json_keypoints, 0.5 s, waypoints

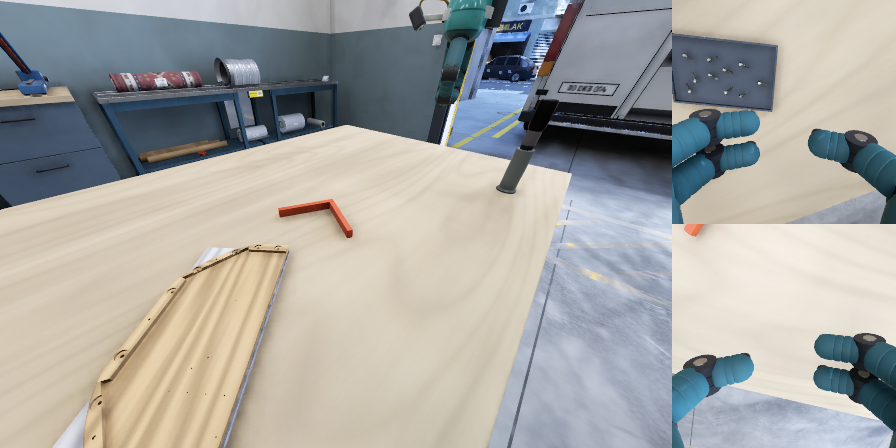R 340 -511 230, 1 1 -100, 32 -95 -1, 38, tips 0 -28 130, 12 27 131, -12 27 130. L 380 310 150, 0 0 -100, -54 -84 0, 30, tips 0 24 130, 12 -23 131, -12 -23 131. Base. Head -46 36. Camera 169 -63 293, 56 -58 -59, -72 -70 0
{"right": {"points": [339.2, -512.1, 350.2, 330.6, -483.6, 230.4, 349.1, -538.3, 230.0], "thumb": [0.0, -28.1, 129.6], "index": [11.5, 26.9, 131.0], "middle": [-11.5, 26.6, 130.5]}, "left": {"points": [379.6, 310.3, 270.3, 366.5, 289.0, 150.3, 393.4, 331.3, 150.3], "thumb": [0.0, 24.1, 129.6], "index": [11.5, -23.1, 130.7], "middle": [-11.5, -23.2, 130.8]}, "base": [0.0, 0.0, 0.000], "head": [-0.802, 0.629]}

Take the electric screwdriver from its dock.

{"right": {"points": [293.8, -623.1, 363.6, 294.6, -583.9, 243.9, 293.4, -660.7, 243.4], "thumb": [0.0, -37.8, 136.8], "index": [11.5, 37.1, 136.8], "middle": [-11.5, 36.1, 136.4]}, "left": {"points": [380.2, 309.9, 270.2, 366.8, 288.5, 150.2, 393.7, 330.8, 150.1], "thumb": [0.0, 24.0, 129.6], "index": [11.5, -23.2, 130.6], "middle": [-11.5, -23.3, 130.7]}, "head": [-0.800, 0.629]}
